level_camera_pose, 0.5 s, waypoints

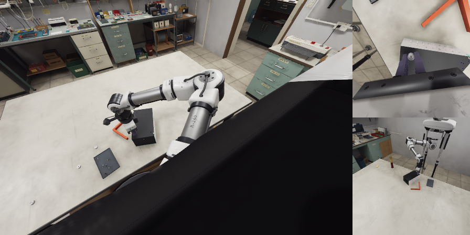R -238 579 345, 0 100 0, -54 0 84, 17. Base. Head -32 52. Camera 701, 0 79 61, 100 0 0
R441645336500600500446500584017 B500500500 E500500

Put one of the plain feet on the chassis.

R441647336500600500446500584010
